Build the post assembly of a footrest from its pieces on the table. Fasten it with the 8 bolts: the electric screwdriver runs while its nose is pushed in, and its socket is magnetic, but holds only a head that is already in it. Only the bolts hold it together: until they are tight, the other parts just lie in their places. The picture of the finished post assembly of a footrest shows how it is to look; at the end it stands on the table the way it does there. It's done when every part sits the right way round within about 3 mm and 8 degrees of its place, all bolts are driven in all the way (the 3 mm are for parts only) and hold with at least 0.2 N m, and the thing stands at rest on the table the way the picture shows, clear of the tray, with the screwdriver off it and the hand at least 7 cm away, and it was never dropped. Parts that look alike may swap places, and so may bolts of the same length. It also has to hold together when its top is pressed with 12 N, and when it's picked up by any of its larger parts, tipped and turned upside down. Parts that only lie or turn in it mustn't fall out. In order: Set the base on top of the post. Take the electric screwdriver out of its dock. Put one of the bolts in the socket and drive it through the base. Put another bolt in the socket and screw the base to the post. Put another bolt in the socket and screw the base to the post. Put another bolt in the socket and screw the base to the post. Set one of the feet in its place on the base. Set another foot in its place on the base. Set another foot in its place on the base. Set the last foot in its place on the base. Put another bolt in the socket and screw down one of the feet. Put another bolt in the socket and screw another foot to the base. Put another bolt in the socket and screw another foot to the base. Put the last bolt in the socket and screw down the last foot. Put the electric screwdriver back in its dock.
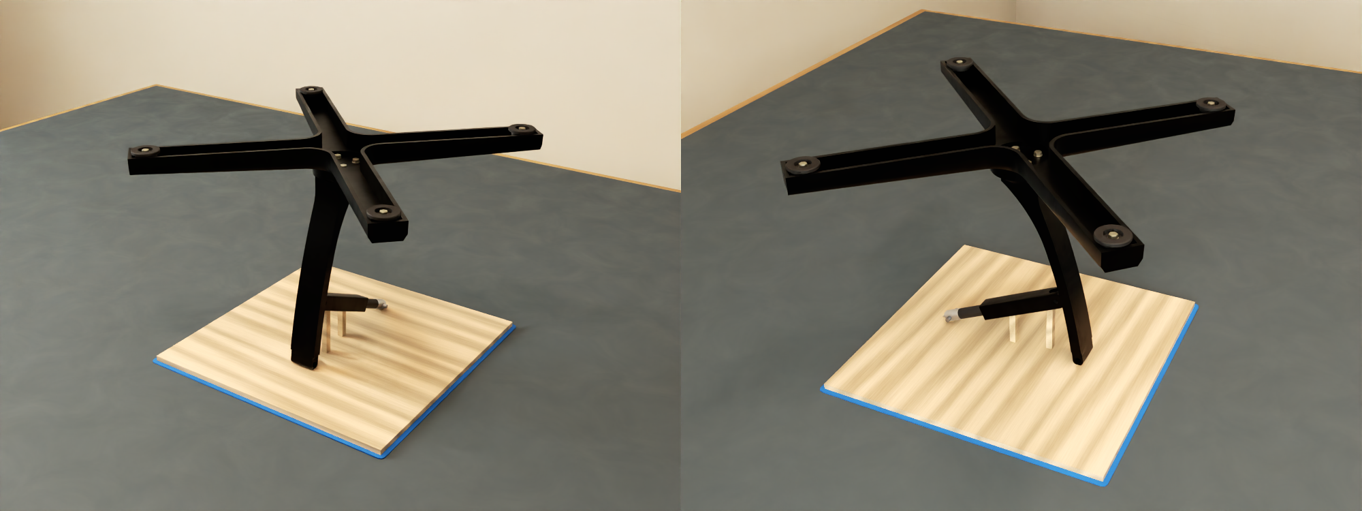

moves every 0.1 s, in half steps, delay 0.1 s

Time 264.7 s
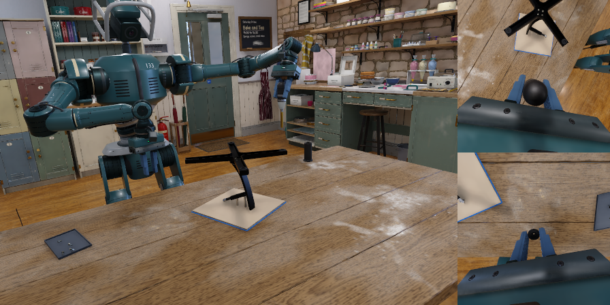C516 R431583507500600501426501432023e359532491 L551538571469590468427500569034e520508646

R571436513
R579448513
R585468515
R586488516
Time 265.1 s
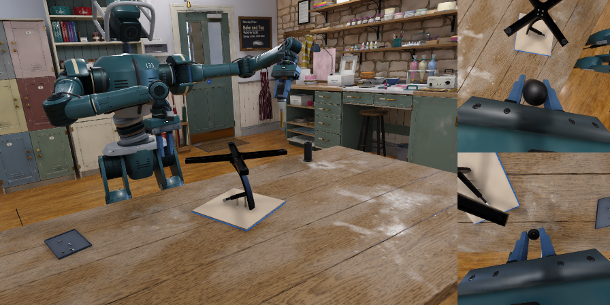C516 R447571510499600501426500432023e376526494 L551538571469590468427500569034e520508646

R574506512
R556518507
R532522503
R513520502
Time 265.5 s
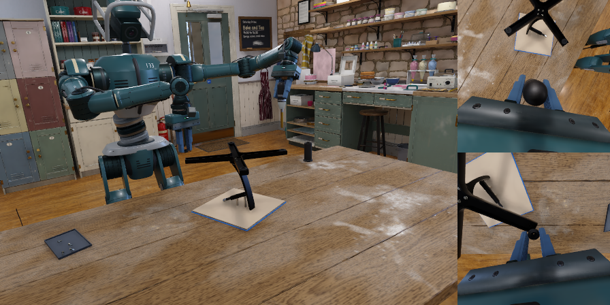C516 R461572512499600501426500432023e387525500 L551538571469590468427500569034e520508646

R503512499
R500508500
R499506502
hold
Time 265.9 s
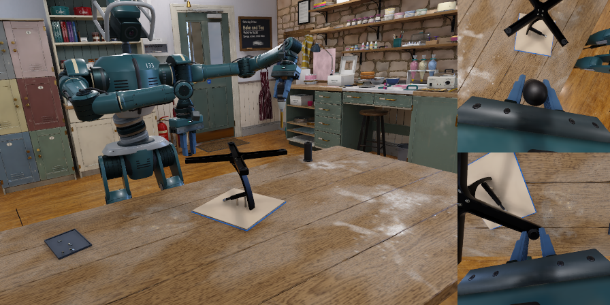C516 R462575512500600501426501432023e387526500 L551538571469590468427500569034e520508646

R498502499
hold
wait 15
R500504500
R499508502
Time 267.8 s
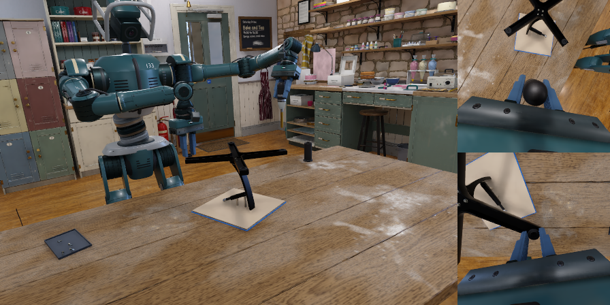C516 R462575512500600501426501432023e387527500 L551538571469590468427500569034e520508646

R501510503
R502510501
R500508500
hold
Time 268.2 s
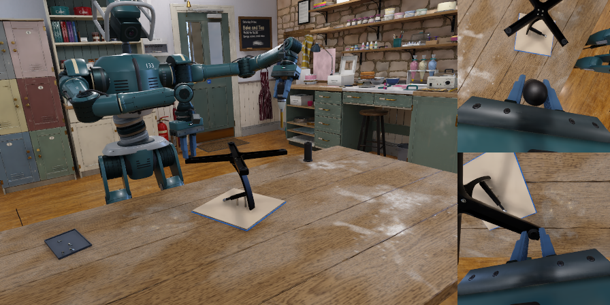C516 R462577513500600501426501432023e387527500 L551538571469590468427500569034e520508646

R498504499
R500504500
hold
R500502500
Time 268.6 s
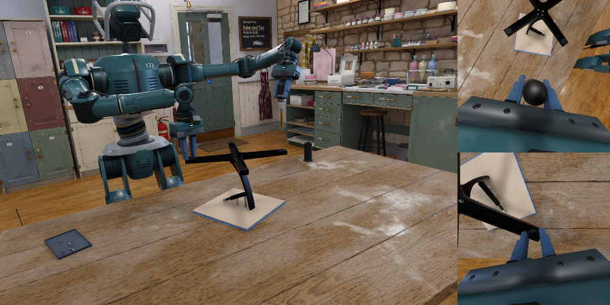C516 R462578513500600501426500432023e387528500 L551538571469590468427500569034e520508646

hold
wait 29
R500502500500500500515 L497498498500502500500
R500502500500500500511 L481498492500506500500
L461498483500514500500
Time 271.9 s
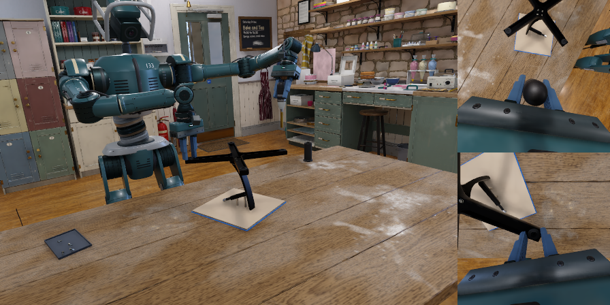C516 R462578513500600501426500432034e387528500 L549538571469590469429500570034e520508646

L437500471500524500500
L418500461500532500500
L404500456500536500500
L402500455500536500500
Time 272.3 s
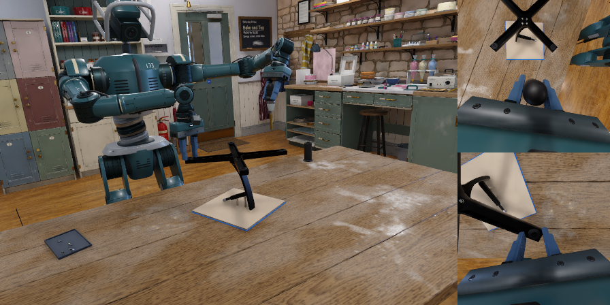C516 R462578513500600501426501432034e387528500 L533538563463590476445500583034e521508643

L402500455500536500500
R498500499 L404500453499536502500e509492455
R498494499 L404500453499536502500
R494486498500502500500 L401498454500538500500
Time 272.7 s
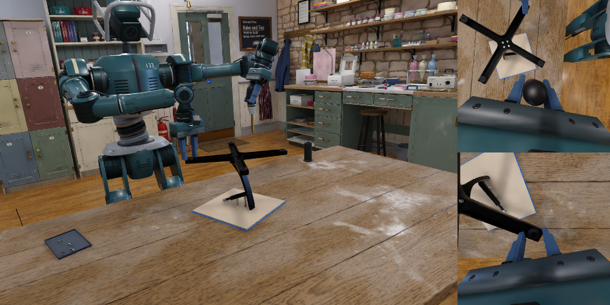C516 R462578513500600501426500432034e387527500 L513539553458590486468500595034e523507635

R480472494500508500500 L402500455500538500500
R461468486500516500475 L404500456500536500500
R438474474500524500500 L404500456500536500500
R419488469500528500500 L404498456500536500500
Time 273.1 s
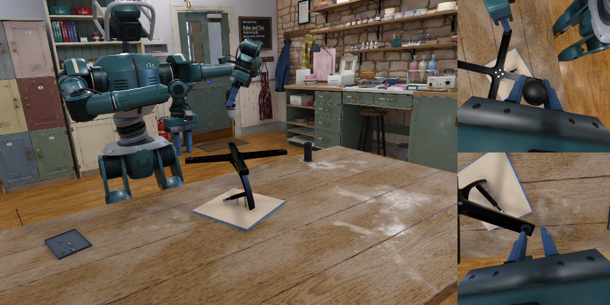C516 R454572510500600501420500441020e380526496 L492539544456590498495500600034e524507619

R409508466500530500500 L404498456499536502500
R406522467500530500500 L406498457499536502500e483492408
R406534467502530501500 L404500456500536500500
R411540468502530501500 L405500454500536500500
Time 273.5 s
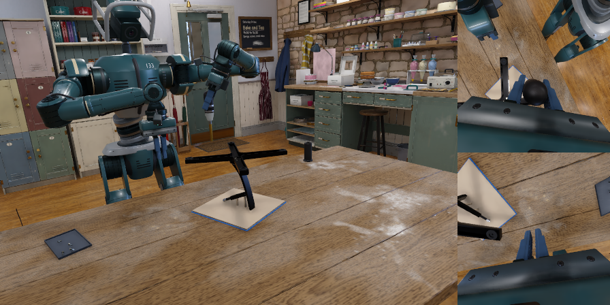C516 R435576502501600501409501459008e360530490 L472539535457590510521499598034e521506600

R412546466500530500500 L409500456500536500500
R412546466500530500500 L420500462500532500500
R411546468500530500500 L438498470500524500500
R411544470501530503500 L462498481499514502500
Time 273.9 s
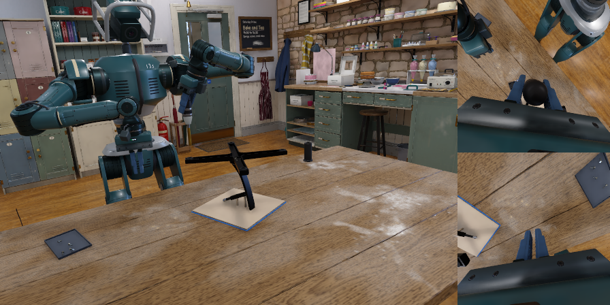C516 R416585495501600501402501481008e340534491 L454539527460590520543499590034e513505581

R411544470501530503500 L484498491
R412544469500532500500
R411544468500532500500
R411544468500530500500
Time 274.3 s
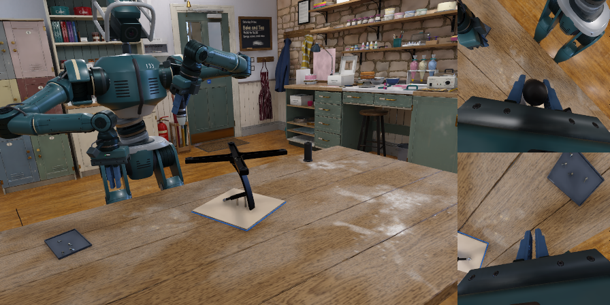C516 R398595488501600501400501503008e322535495 L452539526460589520545500589034e511505579

R412544466500530500500
R412544466500530500500
R412546466499530502500
R413548467499530502500
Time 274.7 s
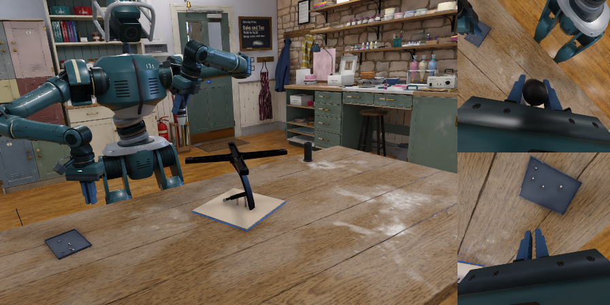C516 R379604481501600501403501525008e308533502 L452539526460589520545500589034e511505580

R418556471500530500500
R426560473500528500500e471492521
R439564480500526500500
R455560484498522499500
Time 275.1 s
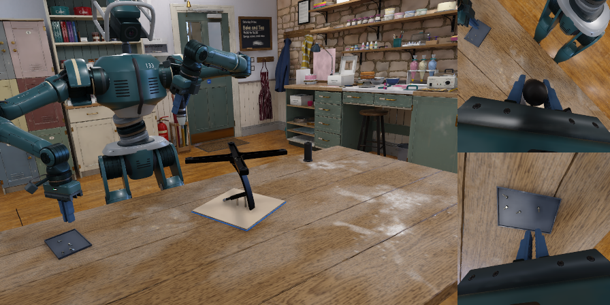C516 R364616475501600501410500544008e301532507 L452539526460590520545500589034e511505580

R476548493500514500500
R489530495
R498516499
R500510500
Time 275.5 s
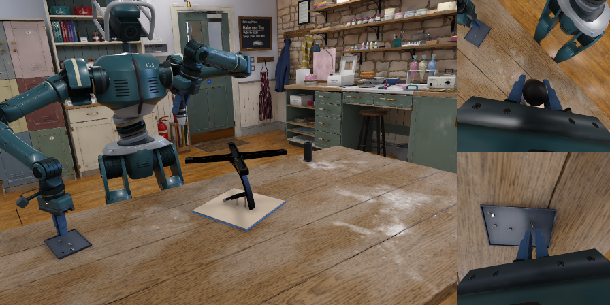C516 R360624474501600501413500550008e301534507 L452539526460589520545500589034e511505580

hold
R500502500
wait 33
R499502497
R499506494
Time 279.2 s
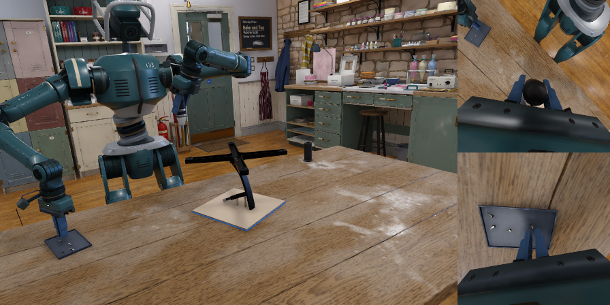C516 R360625474501600501413500550008e302535507 L452539526460589520545500589034e511505580

R499508494
R499510497
R500508500
R500508500
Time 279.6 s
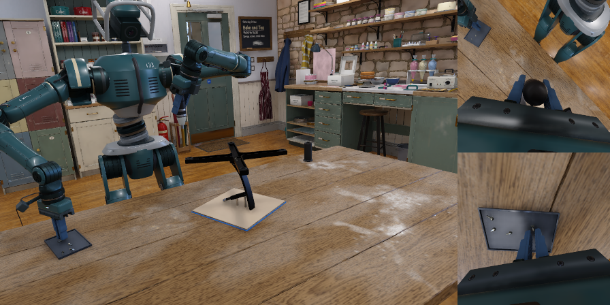C516 R360626473501600501413500550008e302536507 L452539526460589520545500589034e511505580

R500506500
R499506502
R499504502
R500504500
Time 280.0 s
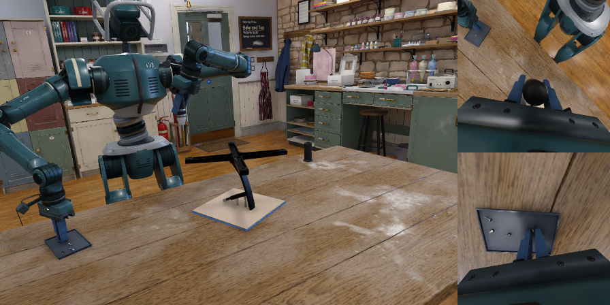C516 R360628473501600501413500550008e303536507 L452539526460589520545500589034e511505580

R501504498
hold
R498504499498500499492
hold
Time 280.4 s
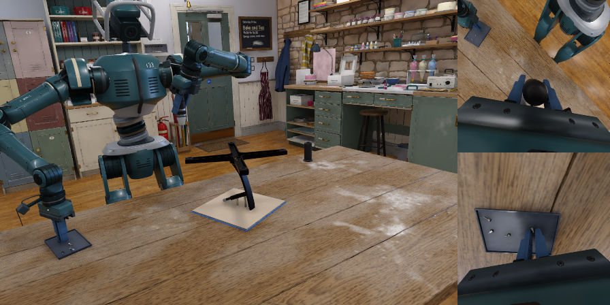C516 R360628473501600500413501550003e303536507 L452539526460590520545500589034e511505580

R500504500500500500500
hold
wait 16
R501498498 L498498499
R503490499498498499500 L495498497500496500500
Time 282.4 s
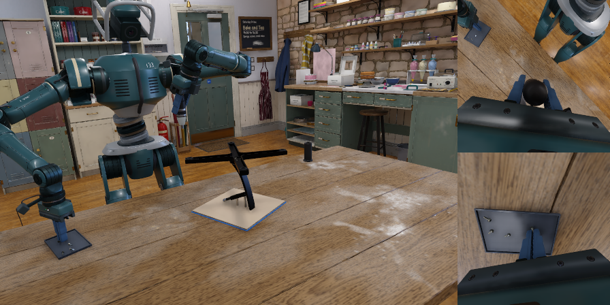C516 R360628473501600500413500550002e303536507 L452539526460590520545500589034e511505580

R507476500494488491500 L492498494500492500500
R517460504490476483500 L487496494500488500500
R527448507484462474500 L484496491500484500500
R535444509480454469500 L479496488500480500500
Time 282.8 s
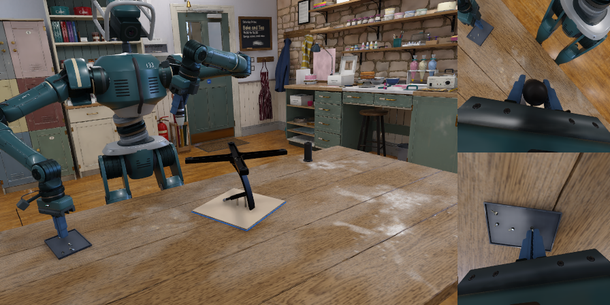C516 R362622474509599496408510539002e298532509 L450539524459589518539500592034e511504579

R543444512477448462500 L474496485500476500500
R547448516477446462500 L473494484500474500500
R552454519477444462500 L471494482500472500500
R558460521477446462500 L472494481500472500500
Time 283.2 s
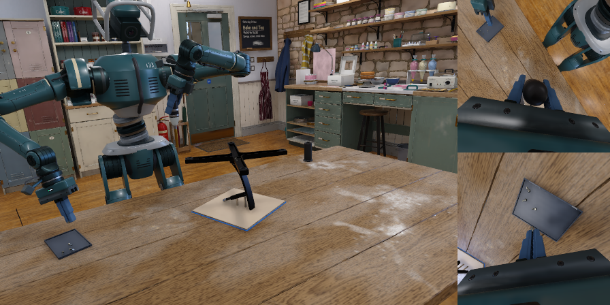C516 R371610477537592488407537499002e291525514 L445538521457590511522499597034e510503578

R561462525476446461500 L472496481500472500500
R563464529476446461500 L472496481500472500500
R562464530476446464500 L473494484500472500500
R558464528478448465500 L474494482500472500500
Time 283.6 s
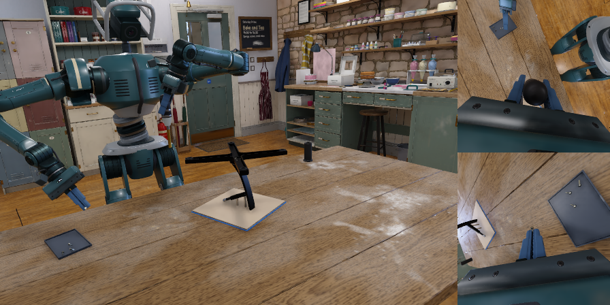C516 R384602482564577494429556458002e290525515 L440538517456590502502499600034e508501576

R556466529476448464500 L475494483500472500500
R556466531477446462500 L475494483500472500500
R558464535477444462500 L474494482498472499500
R557462534476444461500 L474496482500472500500
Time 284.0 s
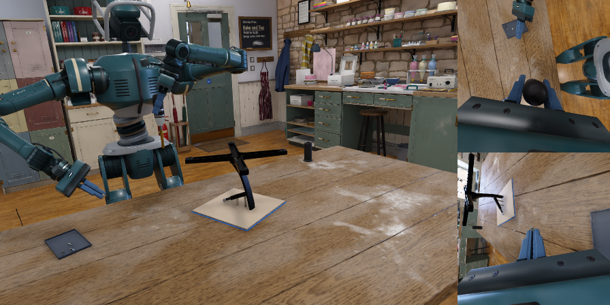C516 R395595489581558511466560428002e292531515 L434537514457590493481499598034e506499574

R556462536476446461500 L474494482500472500500
R554464535474446463500 L474494482500474500500
R553464536474446463500 L474496482500476500500
R551464535476446461500 L477500484500480500500
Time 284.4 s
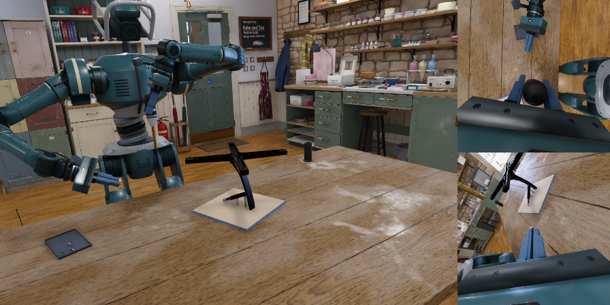C516 R407588496585540535513549414002e300543512 L429536510459590485463499593034e503496571

R551466535477446462500 L480502486500484500500
R549468534476446464500 L482504488499488502500
R548470536476446464500 L485504490500492500500
R544470535476448464500 L488504492500496500500
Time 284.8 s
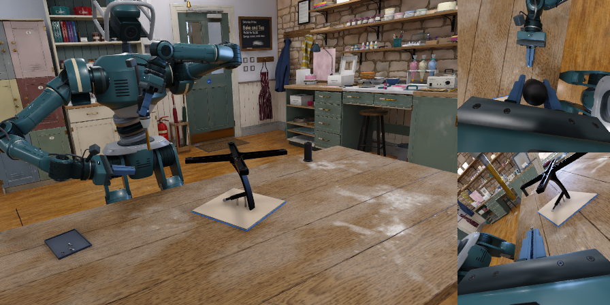C516 R417581504574526562557525421002e316552507 L425537507461590480453499588034e500494568

R538474529480454469500 L491504496
R527482521486466478500 L494502498
R515488513492480487500 L497500501
R505496506496492495500
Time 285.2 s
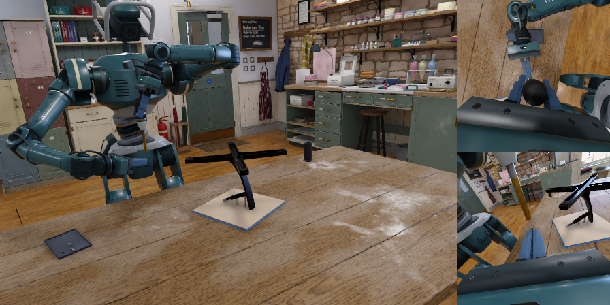C516 R424576509558521579580502440002e329555504 L423538506461590480452499587034e499495567

hold
R500500500 L500500500
hold
hold
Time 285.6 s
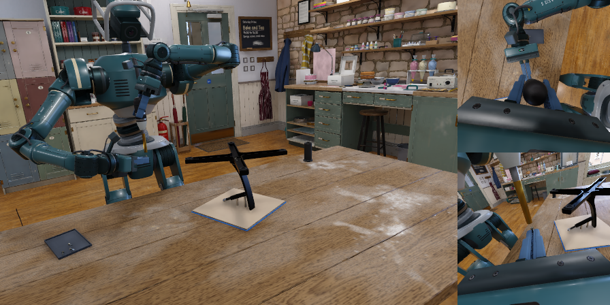C516 R424576509557522579581501442002e330555504 L423538506461590480452499588034e499495567

hold
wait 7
L501504498
L501510496
L501512496
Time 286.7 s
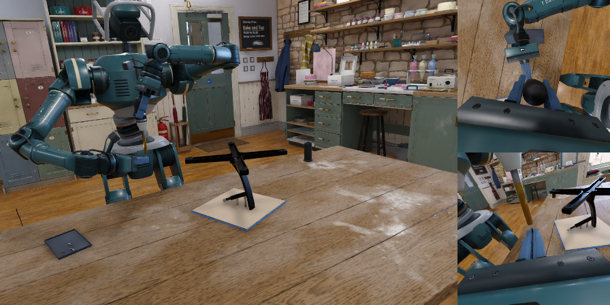C516 R424576509557522579581501442002e330555504 L423539506461590480452499588034e499495567

L501508498
L500504500
L500502500
L500502500
hold
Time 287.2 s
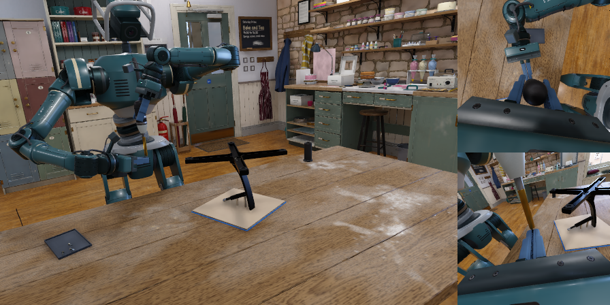C516 R424576509557522579581501442002e329555504 L423541505461590480452499588034e499496567

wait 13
L499502502
hold
L498500503
L498500503
